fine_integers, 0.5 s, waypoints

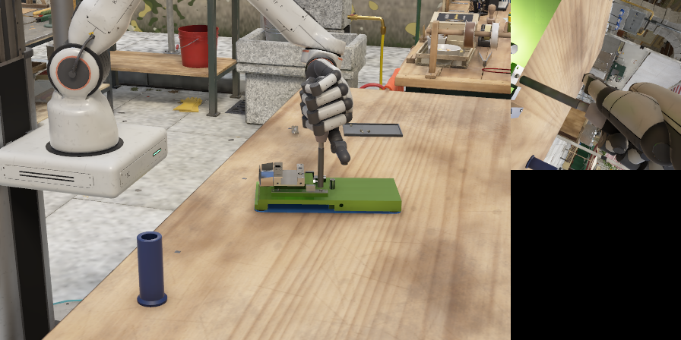R 571 -131 935, -45 -84 -29, 88 -47 -1, 0, tips 93 135 113, 31 49 92, 8 49 78, -16 49 72, -40 53 82. Base. Camera 948 -1615 1415, -27 90 -34, 96 29 0
57123,-13075,93494,18206,11031,-13540,0,9294,13510,11283,3092,4866,9151,798,4933,7823,-1646,4873,7228,-4017,5332,8171,0,0,0

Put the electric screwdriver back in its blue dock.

57144,-13075,94008,18245,11040,-13517,0,9098,13594,11294,3160,5026,8726,763,5269,7852,-1688,5069,7042,-4019,5395,8065,3,8,-2
